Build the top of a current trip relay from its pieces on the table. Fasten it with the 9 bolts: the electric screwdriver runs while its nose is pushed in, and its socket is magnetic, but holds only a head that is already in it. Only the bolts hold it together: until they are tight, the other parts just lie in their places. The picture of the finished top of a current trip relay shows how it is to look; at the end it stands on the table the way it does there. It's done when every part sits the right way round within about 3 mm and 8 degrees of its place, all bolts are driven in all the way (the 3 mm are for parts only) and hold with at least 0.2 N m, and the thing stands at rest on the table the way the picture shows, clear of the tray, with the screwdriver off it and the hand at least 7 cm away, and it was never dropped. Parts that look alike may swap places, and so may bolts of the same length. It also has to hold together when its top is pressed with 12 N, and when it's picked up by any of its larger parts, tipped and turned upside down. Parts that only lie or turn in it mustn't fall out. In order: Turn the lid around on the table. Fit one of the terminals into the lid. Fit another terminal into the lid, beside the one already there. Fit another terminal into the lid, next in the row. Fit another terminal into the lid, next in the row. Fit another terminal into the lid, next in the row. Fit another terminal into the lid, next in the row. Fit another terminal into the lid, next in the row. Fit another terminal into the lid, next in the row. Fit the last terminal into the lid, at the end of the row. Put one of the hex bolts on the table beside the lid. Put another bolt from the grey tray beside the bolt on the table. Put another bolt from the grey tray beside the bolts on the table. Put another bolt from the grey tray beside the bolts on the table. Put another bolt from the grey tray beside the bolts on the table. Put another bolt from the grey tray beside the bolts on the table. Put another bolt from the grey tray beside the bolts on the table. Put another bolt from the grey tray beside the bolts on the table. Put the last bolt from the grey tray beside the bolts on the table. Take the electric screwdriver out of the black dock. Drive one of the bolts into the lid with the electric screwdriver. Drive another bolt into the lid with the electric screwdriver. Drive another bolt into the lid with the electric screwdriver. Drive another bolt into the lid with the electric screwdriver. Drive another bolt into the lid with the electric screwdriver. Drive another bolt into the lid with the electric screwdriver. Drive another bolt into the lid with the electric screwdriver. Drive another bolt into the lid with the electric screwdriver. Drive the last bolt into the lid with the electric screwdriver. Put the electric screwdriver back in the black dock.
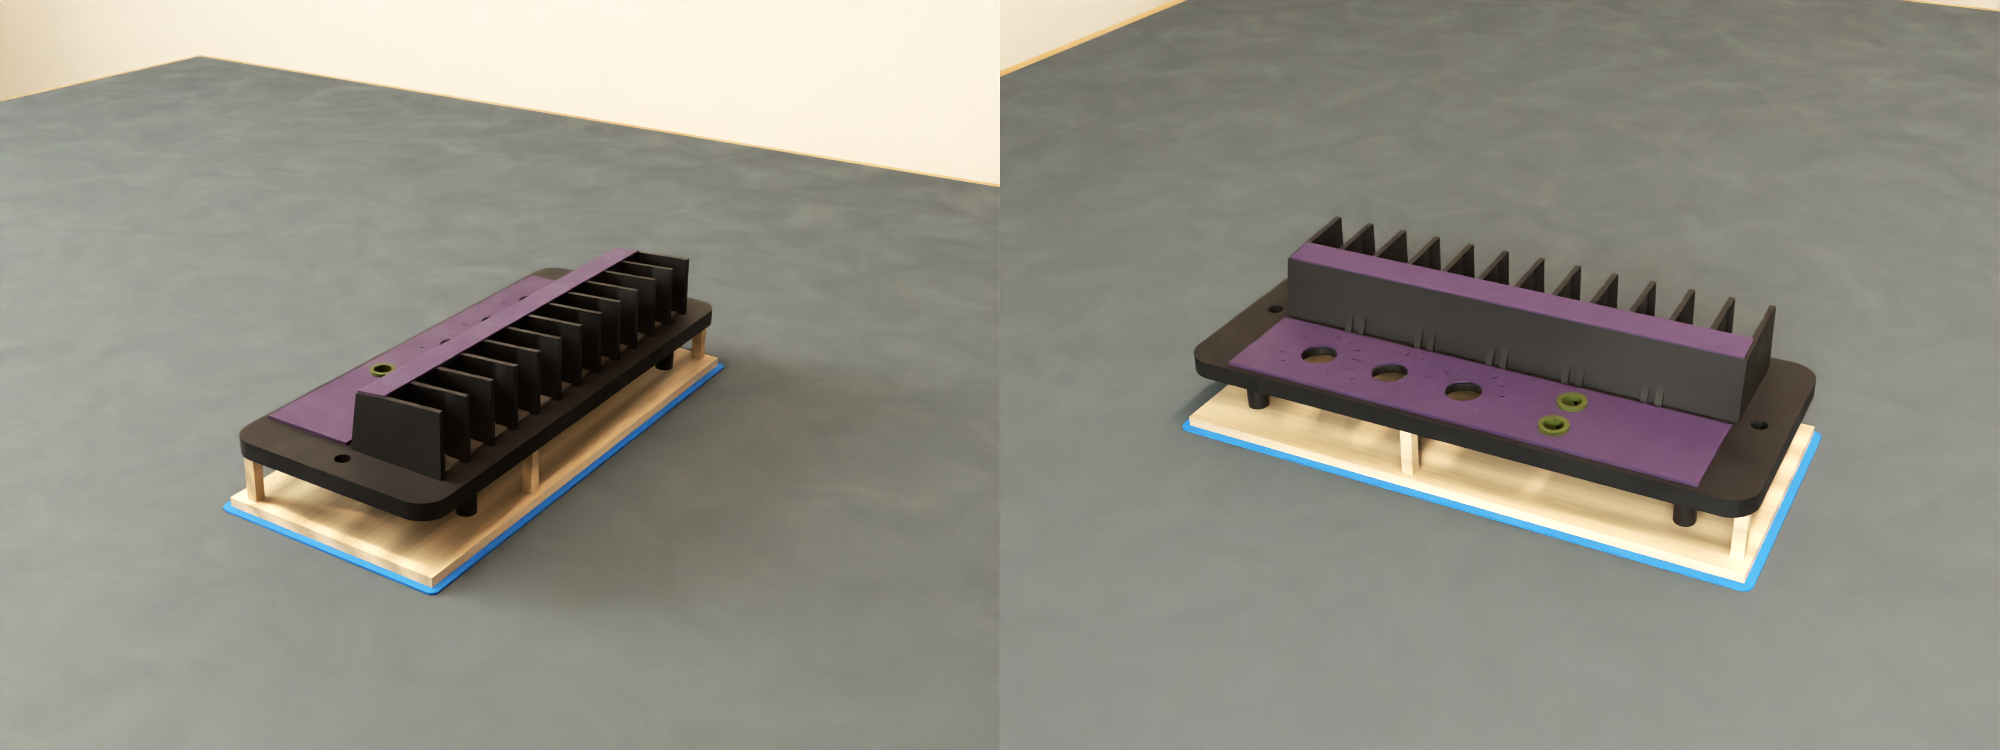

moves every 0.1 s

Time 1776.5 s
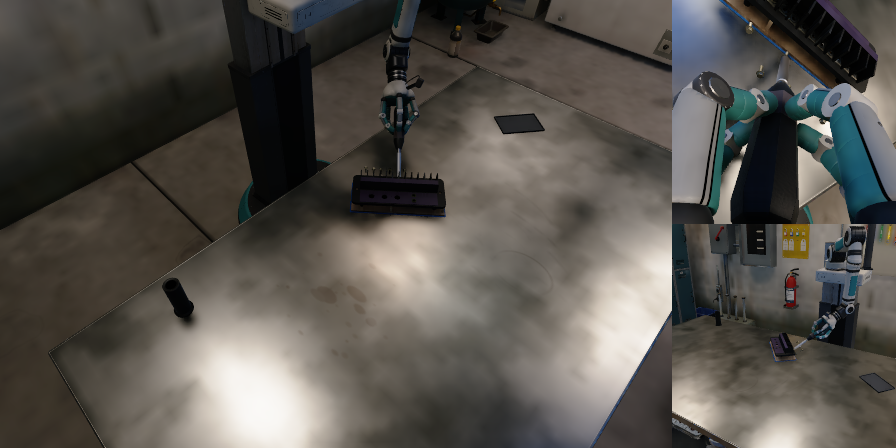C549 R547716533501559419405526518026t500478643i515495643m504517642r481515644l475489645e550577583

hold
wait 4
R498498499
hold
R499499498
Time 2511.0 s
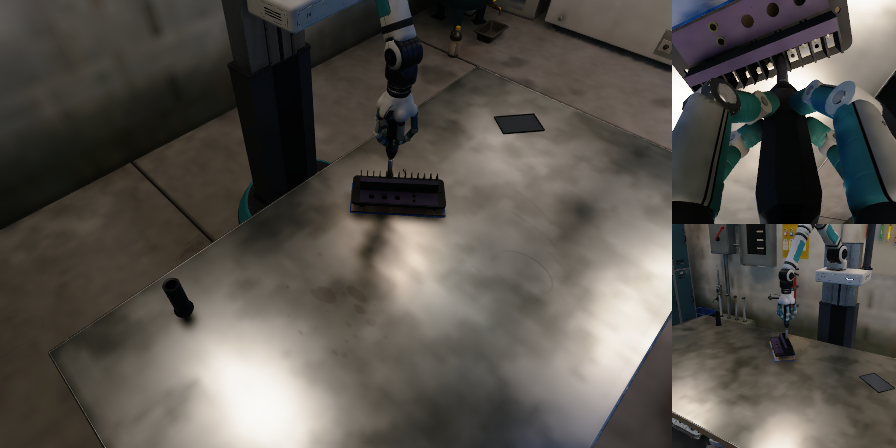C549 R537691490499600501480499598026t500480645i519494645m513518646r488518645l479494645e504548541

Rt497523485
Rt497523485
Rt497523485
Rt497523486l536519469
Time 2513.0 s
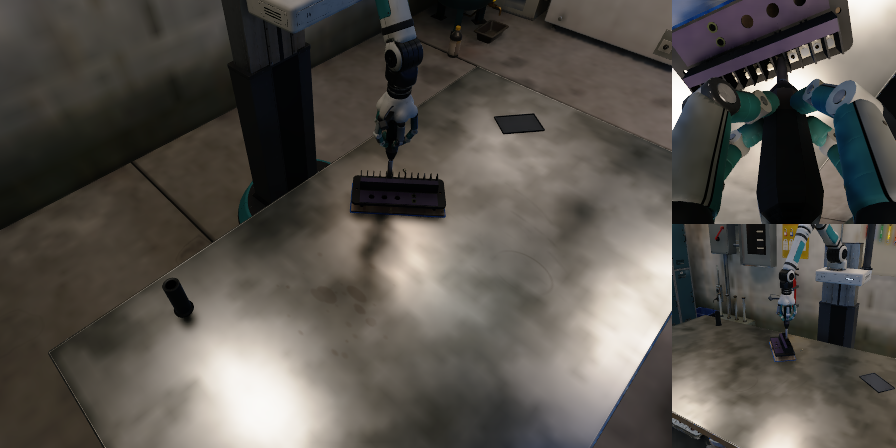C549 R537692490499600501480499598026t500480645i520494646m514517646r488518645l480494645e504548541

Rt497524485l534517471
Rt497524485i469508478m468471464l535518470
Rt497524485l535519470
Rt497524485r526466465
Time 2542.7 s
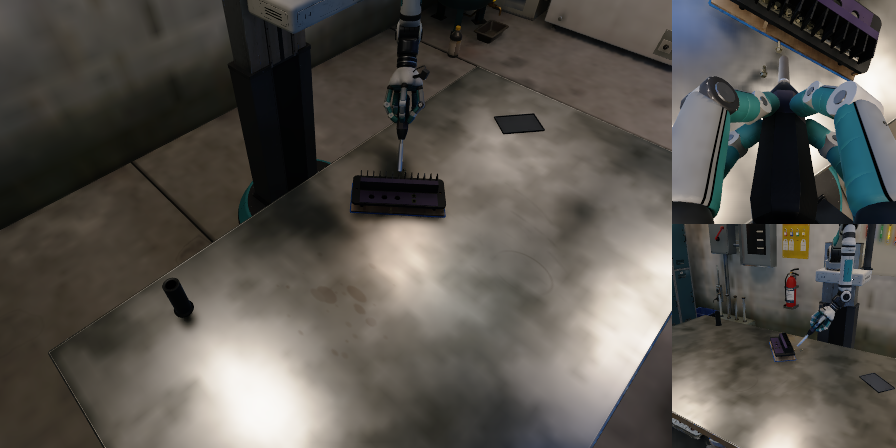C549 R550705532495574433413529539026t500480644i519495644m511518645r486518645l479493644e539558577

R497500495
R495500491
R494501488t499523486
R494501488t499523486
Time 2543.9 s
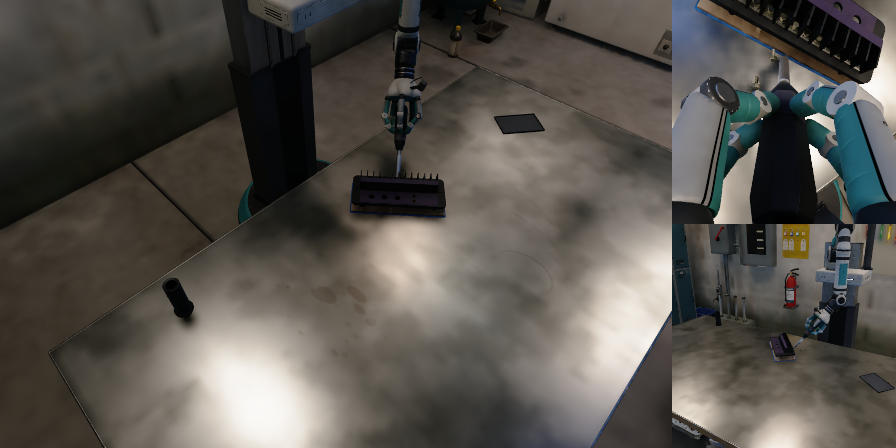C549 R548710525495574433413529539026t500480644i519495644m511518645r486518645l479493645e540563571

R503499502i467506476
R503498502
R502498502
R501498502t499523485
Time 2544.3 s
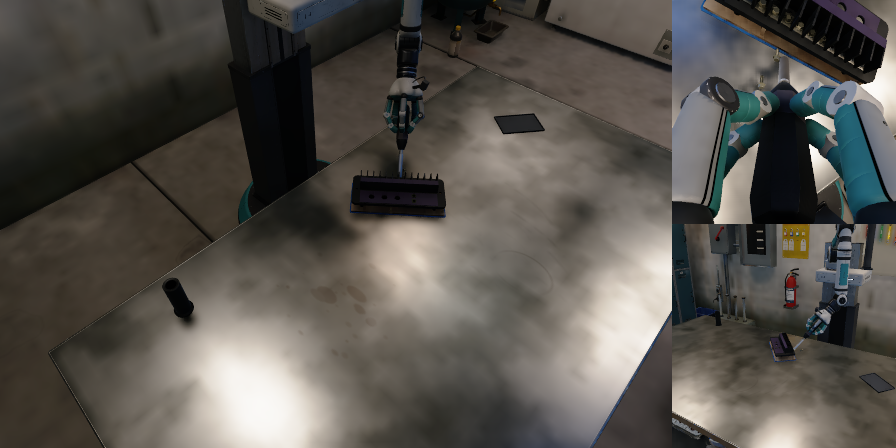C549 R549710526495574433413529539026t500480644i519495644m511518645r486518645l479493645e540563572

Rt499523485
R500498501t499523485
R500498501t499523485
R501498501t499523485
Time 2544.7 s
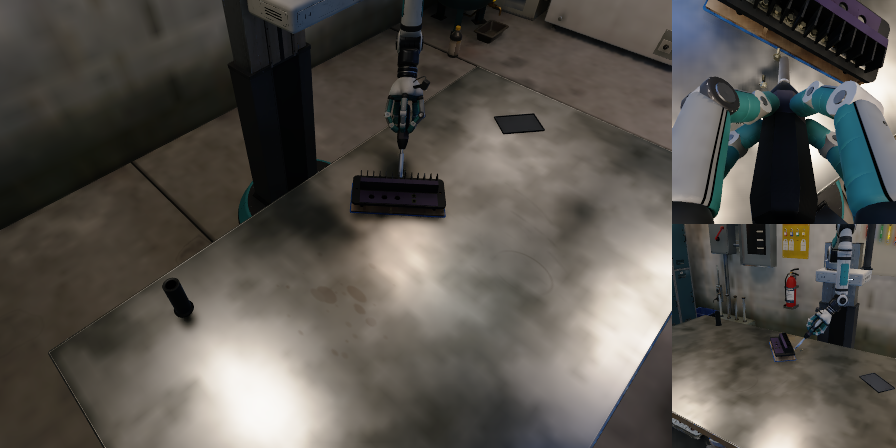C549 R550710526495574433413529539026t500480644i519495644m511518645r486518645l479493645e540563572

R501498501t499523485
Rt499523485
R499498500t499523485i467507476
R498498500t499523485
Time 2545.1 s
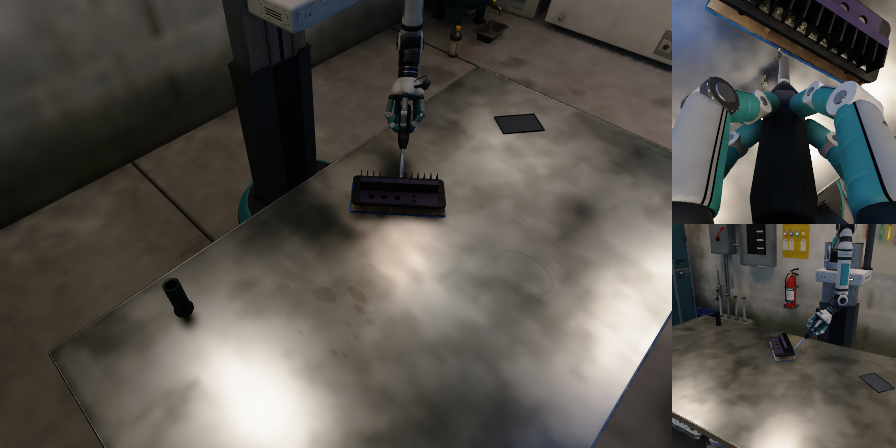C549 R551710526495574433413529539026t500480644i519495644m511518645r486518645l479493645e540563573

R497497500t499523485
R496494501t499523485
R496491501t499523485
R497491501t499523485
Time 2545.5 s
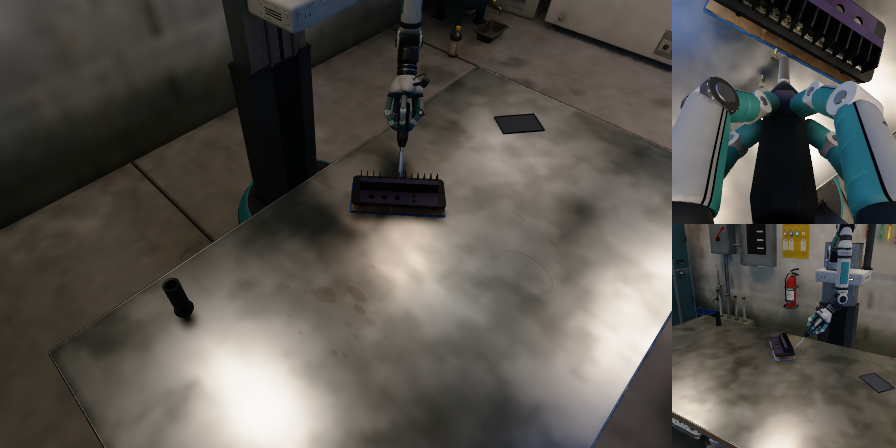C549 R550708527495574433413529539026t500480644i519495644m511518645r486518645l479493645e539561573

R498492500t499523485
R499494500t499523485
Rt499523485
Rt499523485l535520469
Rt499523485
Rt499523485
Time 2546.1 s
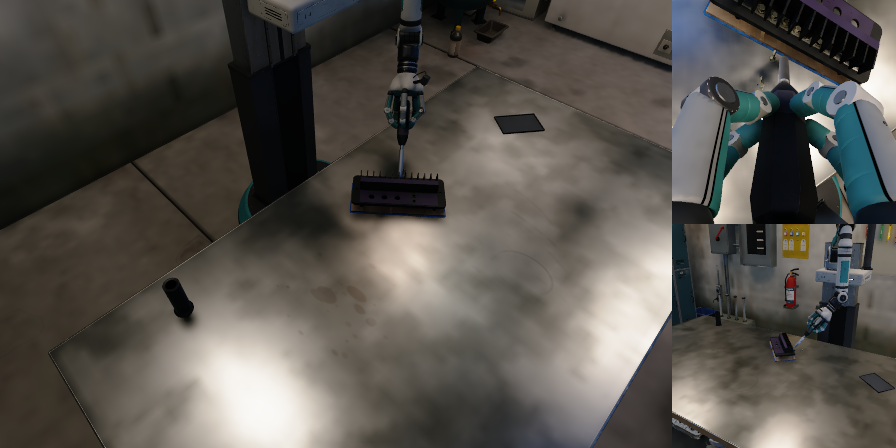C549 R550707527495574433413529539026t500480644i519495644m511518645r486518645l478493645e538559573

R499499501499500500500t499523485
R501502506497499501500t499523485
R504507514493497503500t499523485l536519469
R508514523489496506500t499523485
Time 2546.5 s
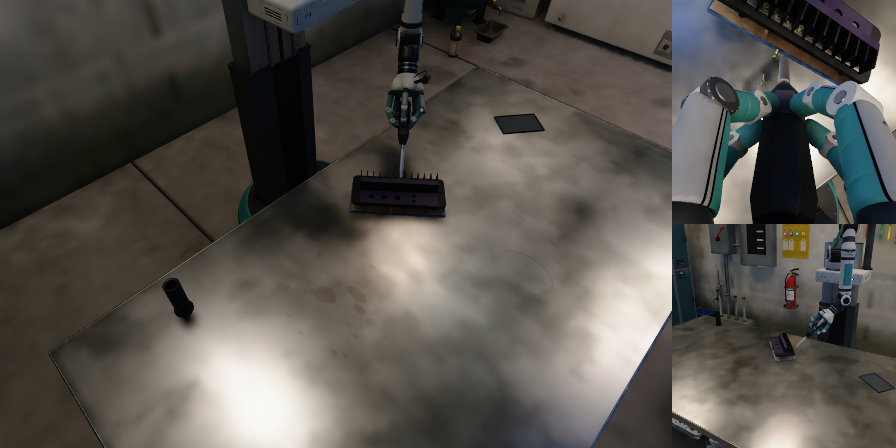C549 R551709530495569428411529535026t500480644i519495644m511518645r486518645l479493645e542563577

R511519529485495508500t499523485
R509517526486495508500t499523485
R506512519490496506500t499523485
R502505509495498503500t499523485
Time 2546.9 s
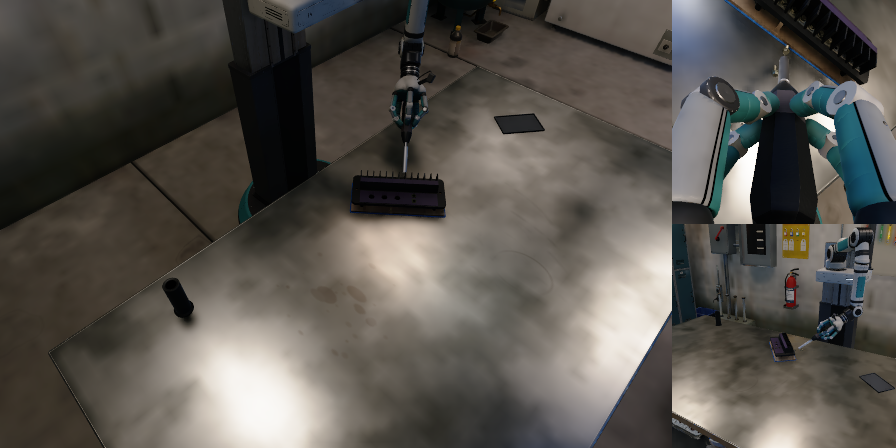C549 R555716540493555417406525524026t500480644i519495644m511518645r486518645l479493645e551579591

R499501503t499523485
Rt499523485
Rt499523485
Rt499523485
Rt499523485r525469468
Rt499523485
Rt499523485
Rt499523485i468507476r526469467
Rt499523485
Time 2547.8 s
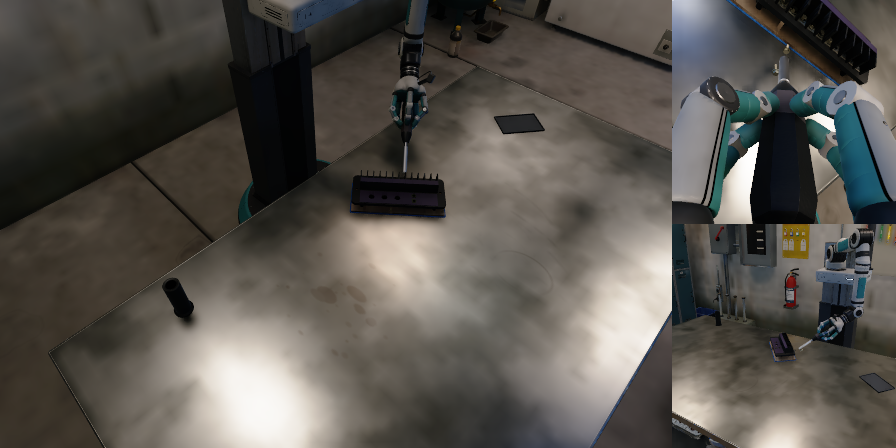C549 R555716540493555417406525524026t500480644i519495644m511518645r486518645l479493645e552580593

Rt499523485
Rt499523485
Rt499523485
Rt499523485
Rt499523485m471471465r525469468
Rt499523485
Rt499523485
Rt499523485m471470464
Rt499523485
Rt499523485
Rt499523485m471471465r526469467
Rt499523485
Rt499523485r526469468
Rt499523485m471470465
Rt499523485
Rt499523485
Rt499523485
Rt499523485
Rt499523485
Rt499523485
Rt499523485
Rt499523485
Rt499523485
Rt499523485i468506477
Rt499523485
Rt499523485
Rt499523485r526469467
Rt499523485
Rt499523485
Rt499523485
Rt499523485
Rt499523485
Rt499523485i468507477
Rt499523485
R498498498t499523485r525469468
R498498496499499499500t499523485
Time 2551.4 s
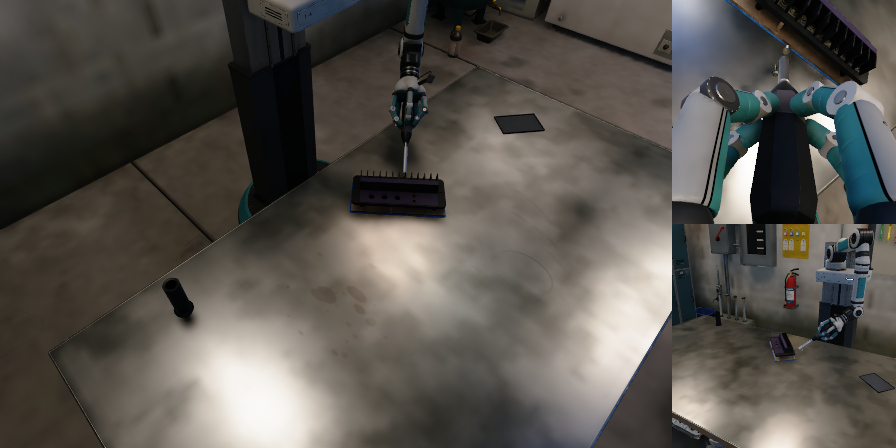C549 R555716539493555416406525524026t500480644i519495644m511518645r486518645l479493645e552580592

R497499494t499523485l535520469
R496499492500499500500t499523485r526469467
R496499492500499500500t499523485
R497500494t499523485r525469468
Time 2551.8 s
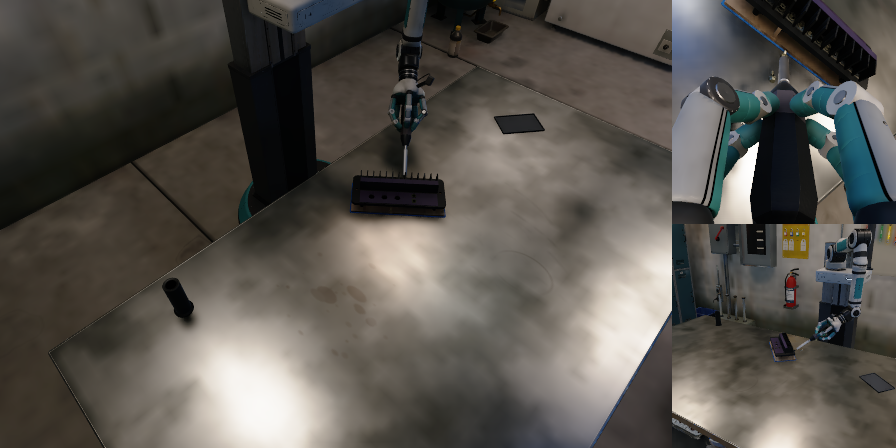C549 R554716536495554416406526522026t500480644i519495644m511518645r486518645l478493645e552580589

R498500496t499523485
R500499497t499523485
Rt499523485
Rt499523485
Rt499523485
Rt499523485
Rt499523485
Rt499523485
Rt499523485m470471465
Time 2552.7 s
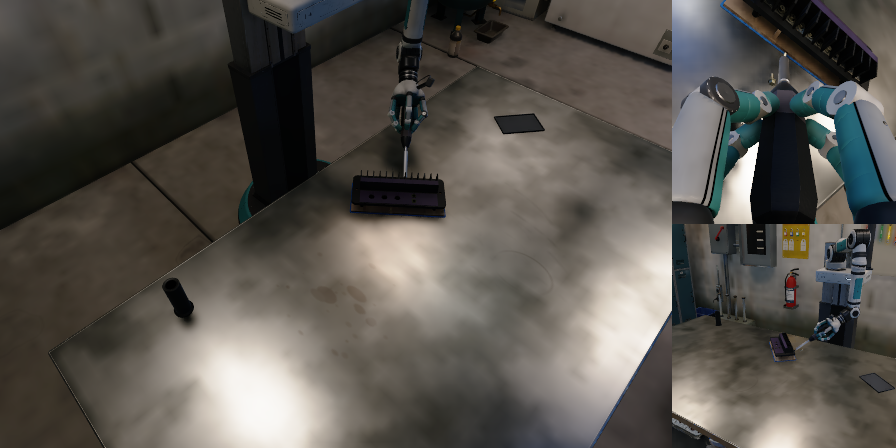C549 R554716535495554416406526522026t500480644i519495644m511518645r486518645l478493645e552581588

Rt499523485
Rt499523485
Rt499523485l535519470
Rt499523485
Rt499523485
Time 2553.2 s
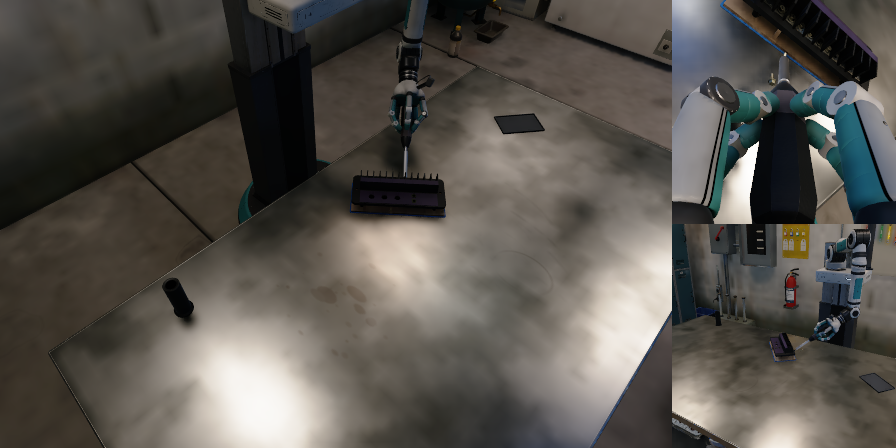C549 R554716535495554416406526522027t500480644i519496644m511519645r486518645l478493645e552581588

Rt499523485m471470464l535520470
Rt499523485r526469468
Rt499523485
Rt499523485m471470465l535520469
Rt499523485i468506477
Rt499523485
Rt499523485
Rt499523485
Rt499523485
Rt499523485
Rt499523485
Rt499523485
Rt499523485
Rt499523485
Rt499523485
Rt499523485
Rt499523485
Rt499523485
R498499500t499523485
Rt499523485
R498499499t499523485
R499499499t499523485
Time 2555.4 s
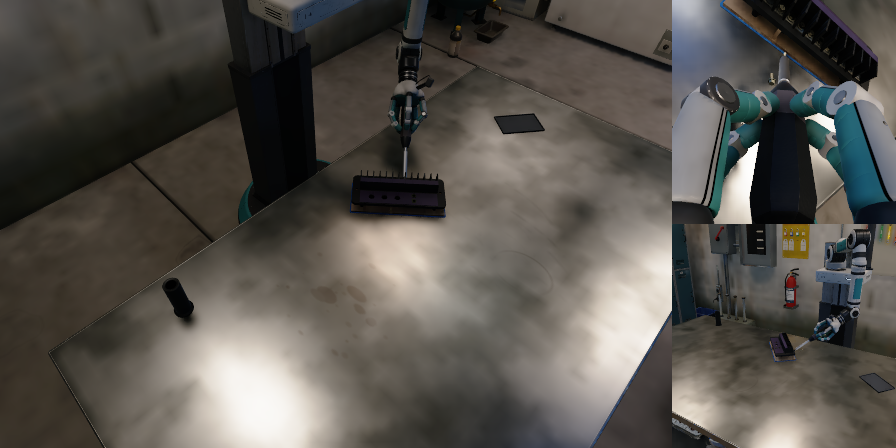C549 R554717535495554416406526522027t500480644i519496644m511518645r486518645l478493645e552581588

Rt499523485
R499499500t499523485i469506478
Rt499523485
Rt499523485
Rt498523485
Rt498523485
Rt498523485
Rt498523485
Rt498523485
Rt498523485
Rt498523485
Rt498523485
Rt498523485
Rt498523485
Rt498523485
Rt498523485
Rt498523485
Rt498523485
Rt498523485
Rt498523485
Rt498523485
Rt498523485
Rt498523485
Rt498523485
Rt498523485
Rt498523485
Rt498523485r526470468
Rt498523485
Rt498523485
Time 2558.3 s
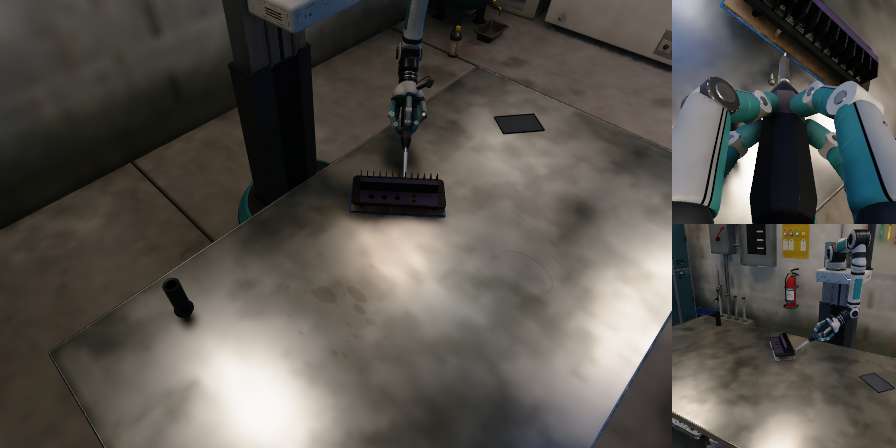C549 R554717535495554416406526522027t500480644i519496644m511518645r486518645l478493645e552581588

R499500500t498523485l535521469
R498501499t498523485
R498501498t498523485
R498500498t498523485
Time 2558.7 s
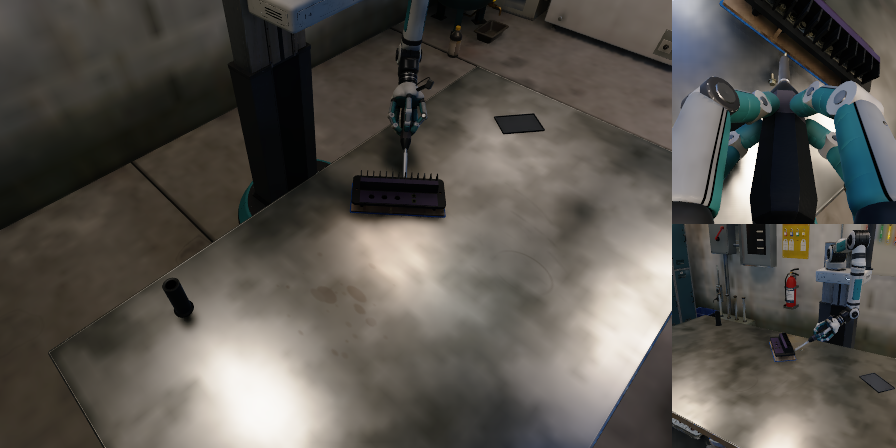C549 R554718534495554416406526522027t500480644i519496644m511518645r486518645l478494645e552582587

R499500498t498523485
Rt498523485r526469468
R499499498t498523485
Rt498523485
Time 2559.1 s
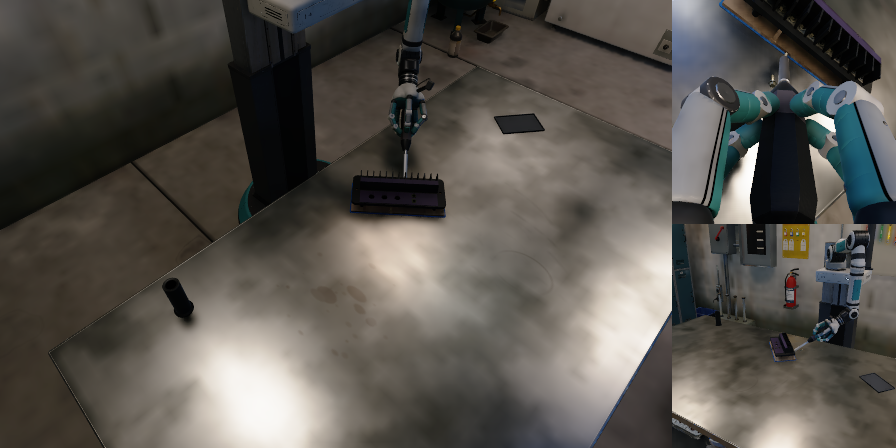C549 R554718533495554416406526522027t500480644i519496644m511518645r486518645l478494645e552582587

R499499498t498523485l535520470
Rt498523485
R498499499t498523485
R498500499t498523485l535520469
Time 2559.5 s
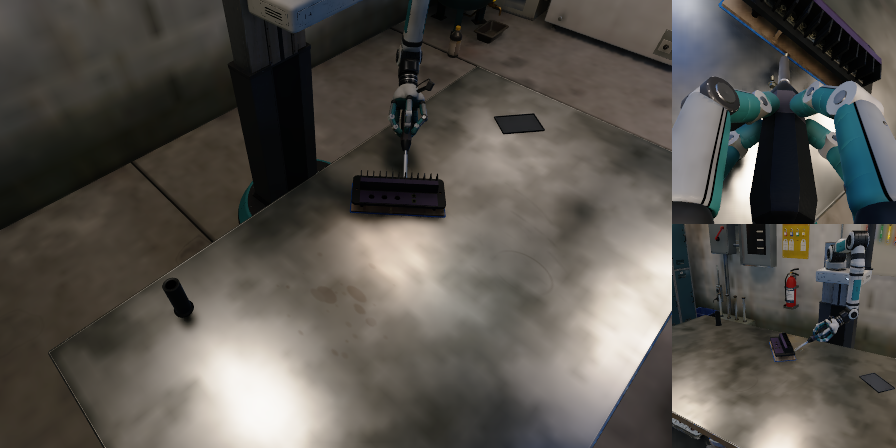C549 R554718533495554416406526522027t500480644i519496644m511518645r486518645l478494645e552583586

Rt498523485
R499499499t498523485
Rt498523485
Rt498523485
Rt498523485
Rt498523485
Rt498523485
Rt498523485
Rt498523485
Rt498523485
Rt498523485
Rt498523485
Rt498523485
Rt498523485
Rt498523485
Rt498523485
Rt498523485
Rt498523485
Rt498523485
Rt498523485
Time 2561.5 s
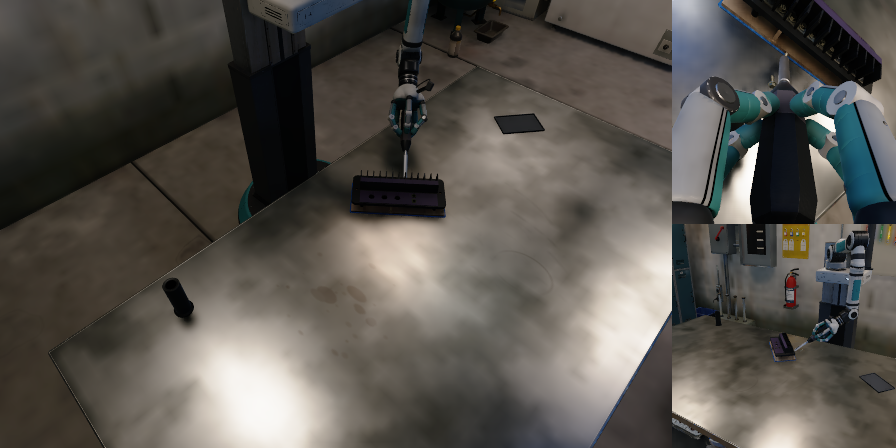C549 R554718533495554416406526522027t500480644i519496644m511518645r486518645l478494645e552583586

Rt498523485
Rt498523485
Rt498523485
Rt498523485
Rt498523485i470506479
Rt498523485
Rt498523485
Rt498523485
Rt498523485
Rt498523485
Rt498523485
Rt498523485
Rt498523485
Rt498523485
Rt498523485
Rt498523485
Rt498523485
Rt498523485
Rt498523485
Rt498523485
Rt498523485
Rt498523485
Rt498523485
Rt498523485
Rt498523485
Rt498523485
Rt498523485
R498498499501499500500t498523485
R498498498502499500500t498523485
R498498498503500500500t498523485
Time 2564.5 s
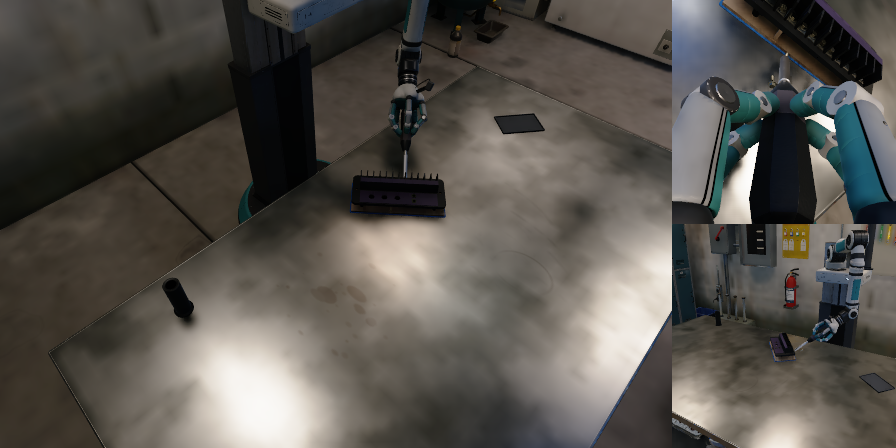C549 R554718533495555417406525522027t500480644i519496644m511518645r486518645l478493645e552582585

R499499498503500499500t498523485
R499500498503500499500t498523485
Rt498523485
Rt498523485
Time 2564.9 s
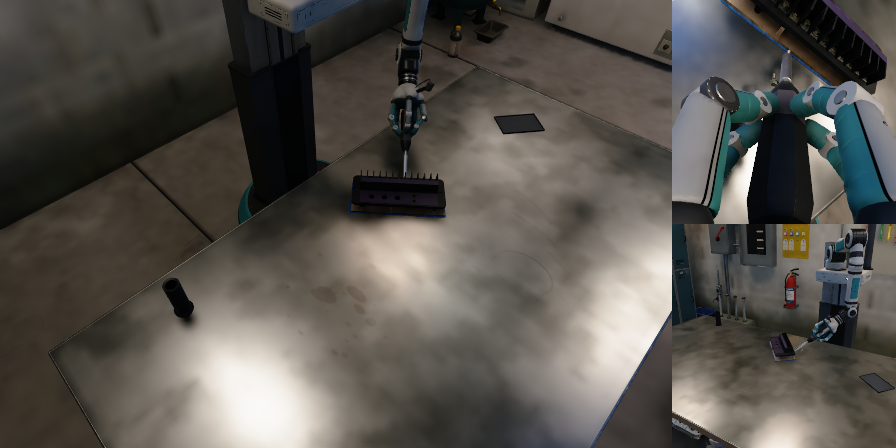C549 R554718533496558419406525523027t500481644i519496644m511519645r486518645l478494645e551580584

Rt498522485i470506480
R499500498t498522485
Rt498522485
R499500497t498522485
R499500498500500500500t498522486
R499500498499500500500t498522486
R499500499t498522486
R499499499498500500500t498522486
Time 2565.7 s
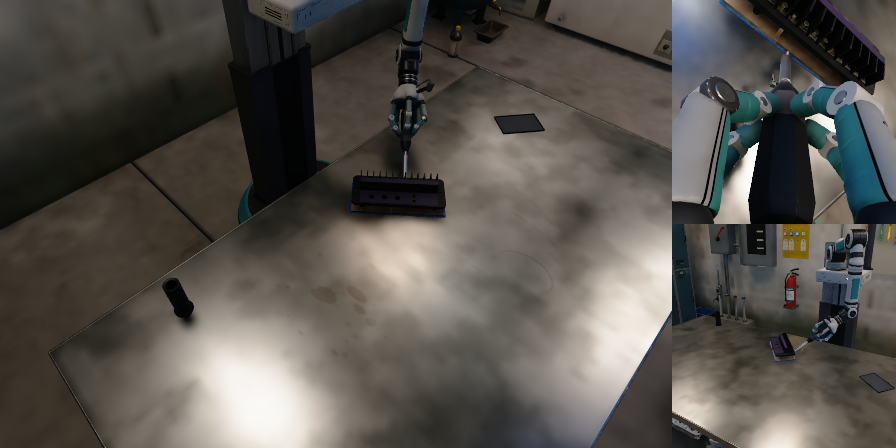C549 R554718532495557418406525523027t500481644i519496644m511519645r486518645l478494645e551581584

R499499499498500500500t498522485
R499500499498500500500t498522486
R498500499498500500500t498522486
R499500499497500500500t498522486l535520470
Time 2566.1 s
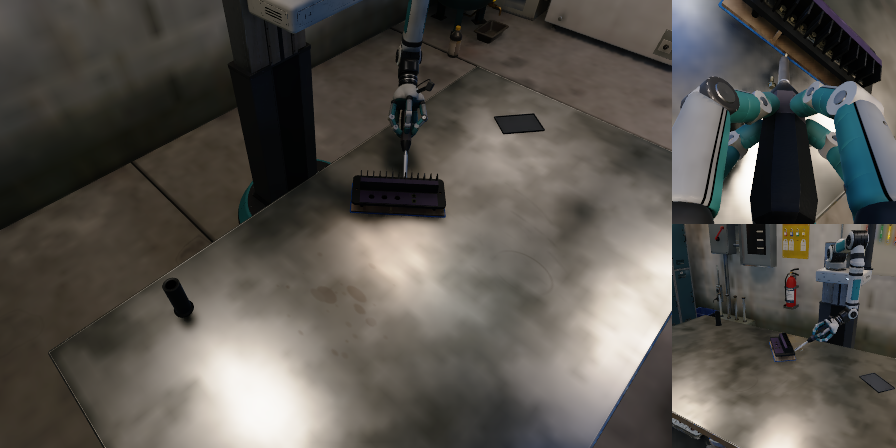C549 R554718533495554416406525522027t500480644i519496644m511519645r486518645l478494645e552582586

R499500498497500500500t498522486
R499500498497500500500t498522485
Rt498522485
Rt498522485l534520471
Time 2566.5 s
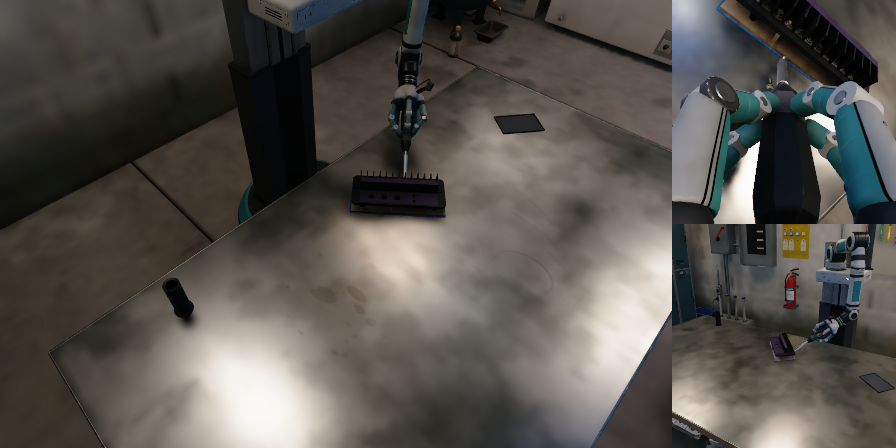C549 R554718533495552415406526521027t500480644i519496645m511518645r486518645l479494644e553584586

Rt498522485i470506479
Rt498522485
Rt498522485
Rt498522485
Rt498522485
Rt498522485
Rt498522485
Rt498522485
Rt498522485
Rt498522485m471470464
Rt498522485
Rt498522485
Rt498522485
Rt498522485
Rt498522485
Rt498522485
Rt498522485
Rt498522485
Rt498522485
Rt498522485
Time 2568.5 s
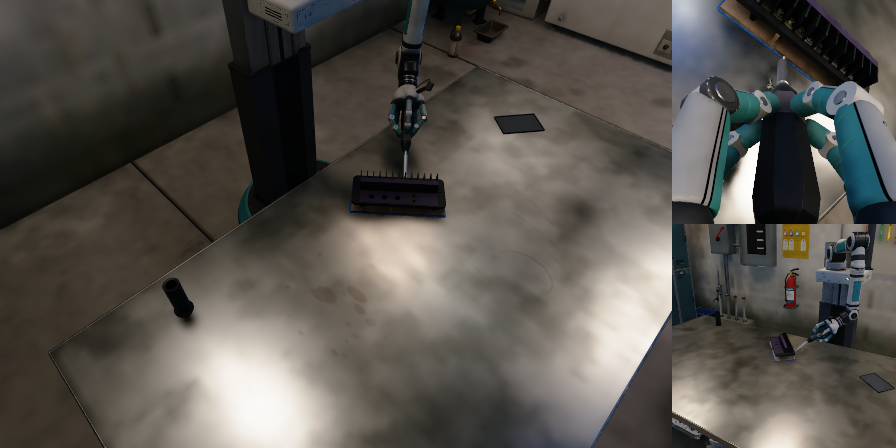C549 R554718533495552415406526521027t500480644i519496645m511518645r486518645l478494644e553584586

Rt498522485
Rt498522485
Rt498522485
Rt498522485
Rt497522485
Rt497522485
Rt497522485
Rt497522485
Rt497522485
Rt497522485
Rt497522485
Rt497522485
Rt497522485
Rt497522485
Rt497522485
Rt497522485
Rt497522485i470506478
Rt497522485
Rt497522485
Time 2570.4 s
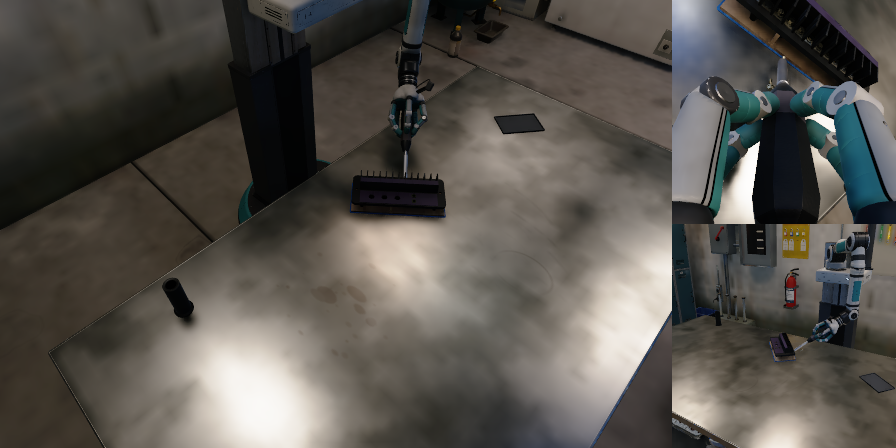C549 R554718533495552415406526521027t500480644i519496645m511518645r486518645l478494644e553584586

Rt497522485
Rt497522485
Rt497522485
Rt497522485
Rt497522485
Rt497522485
Rt497522485
Rt497522485
Rt497522485
R499500499498500499500t497522485
R499500499497500500500t497522485
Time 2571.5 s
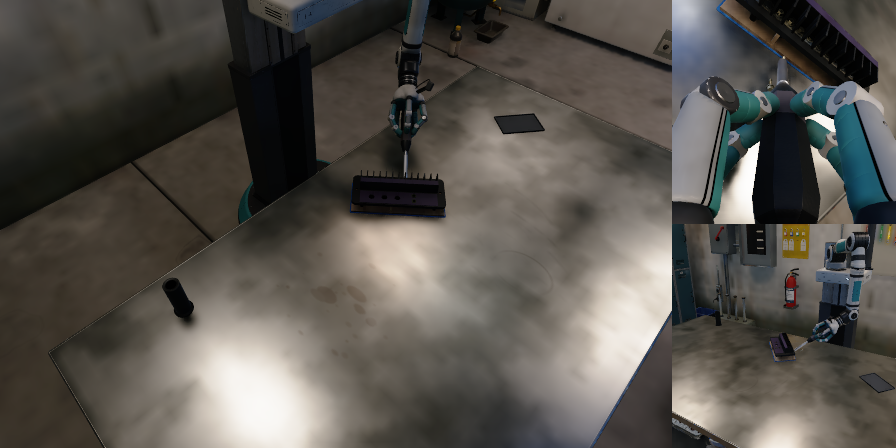C549 R554718533495551414406526521027t500480644i519496645m511518645r486518645l478494644e553585587

R499500499497500500500t497522485
R498501499497500500500t497522486l534520472
Rt497522485l534520471
R498499498t497522485
